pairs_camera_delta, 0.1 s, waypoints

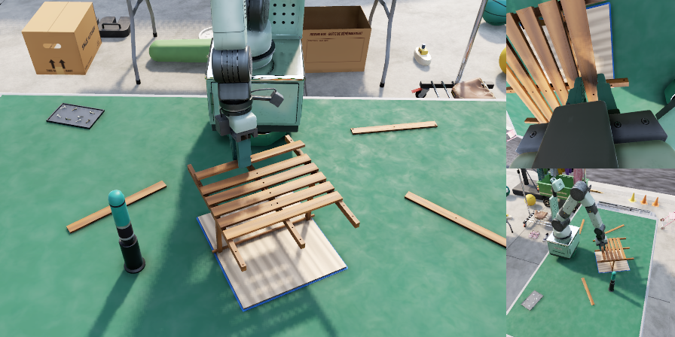R -27 -23 1080, 7 82 57, -41 -49 76, 23. Camera 910, 0 -73 -68

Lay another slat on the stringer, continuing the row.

position x=+0 y=+1 z=+1 grip=-23
